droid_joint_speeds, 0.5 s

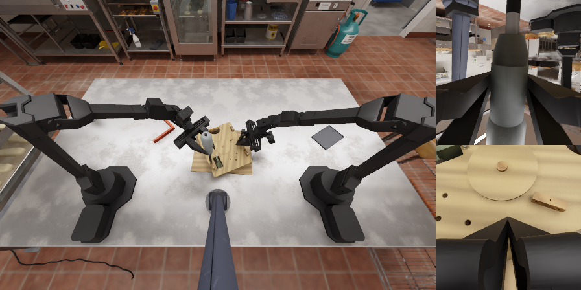R joints 51 9 123 50 30 -82, 260 -99 809, -3 58 -82, 100 5 0, 0. L joints 53 13 111 85 77 54, 150 29 958, -68 -70 -20, 71 -70 6, 29. Head 0 60. Camera -93 0 1412, 50 0 -87, 0 -100 0

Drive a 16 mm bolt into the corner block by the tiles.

[0.00, 0.00, 0.00, 0.00, 0.00, 0.00, 1.00, 0.00, 0.00, 0.00, 0.00, 0.00, 0.00, 0.71, 0.00, 0.00]
